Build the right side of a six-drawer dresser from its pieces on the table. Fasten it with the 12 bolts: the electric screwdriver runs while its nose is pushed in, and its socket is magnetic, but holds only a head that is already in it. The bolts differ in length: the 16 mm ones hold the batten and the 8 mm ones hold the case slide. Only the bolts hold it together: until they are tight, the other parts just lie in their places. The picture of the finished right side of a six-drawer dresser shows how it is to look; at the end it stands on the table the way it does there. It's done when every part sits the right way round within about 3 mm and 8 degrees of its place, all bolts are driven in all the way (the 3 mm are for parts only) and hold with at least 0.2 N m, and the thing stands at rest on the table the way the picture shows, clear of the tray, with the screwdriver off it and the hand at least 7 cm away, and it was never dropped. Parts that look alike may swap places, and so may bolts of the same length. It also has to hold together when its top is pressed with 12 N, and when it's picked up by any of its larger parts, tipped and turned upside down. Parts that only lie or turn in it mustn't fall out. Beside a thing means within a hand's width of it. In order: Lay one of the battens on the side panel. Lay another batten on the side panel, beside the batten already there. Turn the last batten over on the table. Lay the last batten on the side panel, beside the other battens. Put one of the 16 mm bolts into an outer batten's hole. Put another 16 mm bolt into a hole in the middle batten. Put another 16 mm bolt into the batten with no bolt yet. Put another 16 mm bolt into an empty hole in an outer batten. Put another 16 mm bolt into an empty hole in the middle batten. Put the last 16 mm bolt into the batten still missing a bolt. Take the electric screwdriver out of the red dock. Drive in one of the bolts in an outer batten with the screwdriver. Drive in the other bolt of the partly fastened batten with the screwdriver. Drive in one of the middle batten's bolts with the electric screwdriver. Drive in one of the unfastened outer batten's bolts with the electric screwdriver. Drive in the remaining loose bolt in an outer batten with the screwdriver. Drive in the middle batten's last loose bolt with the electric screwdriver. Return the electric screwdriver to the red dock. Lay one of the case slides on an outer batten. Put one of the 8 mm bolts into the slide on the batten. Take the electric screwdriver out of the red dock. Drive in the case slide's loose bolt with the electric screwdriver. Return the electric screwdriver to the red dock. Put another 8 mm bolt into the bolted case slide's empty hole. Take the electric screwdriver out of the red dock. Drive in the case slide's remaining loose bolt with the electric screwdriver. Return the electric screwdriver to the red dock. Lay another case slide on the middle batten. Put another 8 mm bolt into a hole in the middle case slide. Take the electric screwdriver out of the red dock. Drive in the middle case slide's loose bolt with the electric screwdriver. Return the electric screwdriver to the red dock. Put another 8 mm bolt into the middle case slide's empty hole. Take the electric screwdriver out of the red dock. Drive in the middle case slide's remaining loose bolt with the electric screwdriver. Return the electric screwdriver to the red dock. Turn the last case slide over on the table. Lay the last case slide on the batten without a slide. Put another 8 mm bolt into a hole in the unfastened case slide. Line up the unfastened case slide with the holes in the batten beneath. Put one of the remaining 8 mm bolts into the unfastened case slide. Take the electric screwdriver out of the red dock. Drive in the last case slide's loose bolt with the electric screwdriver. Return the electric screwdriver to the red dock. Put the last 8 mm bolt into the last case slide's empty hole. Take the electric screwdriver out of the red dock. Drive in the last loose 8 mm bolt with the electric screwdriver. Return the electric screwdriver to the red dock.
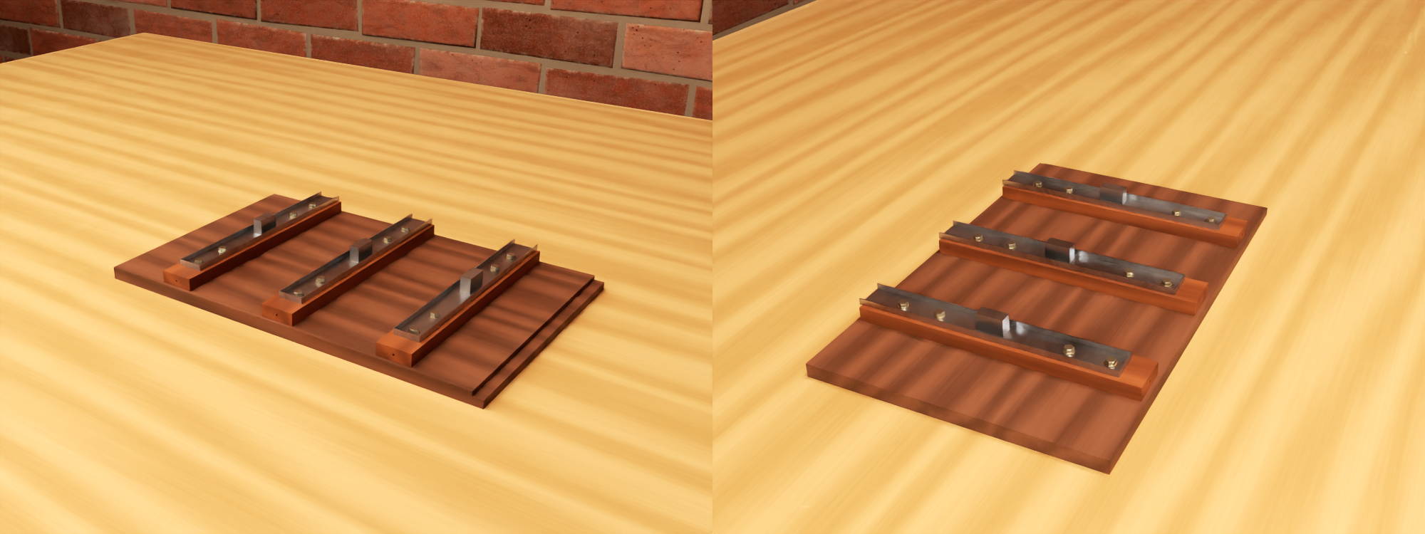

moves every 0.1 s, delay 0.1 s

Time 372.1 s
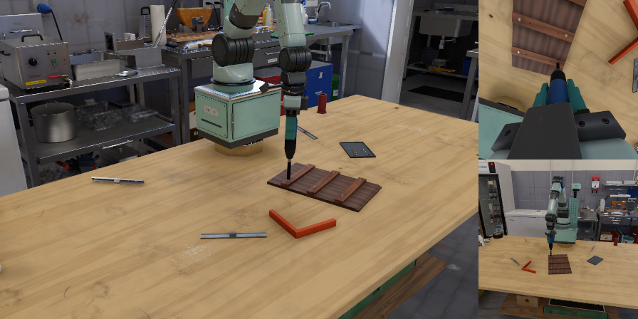C523 R542619570499600500484500401036e526490607

R500504500
hold
hold
hold
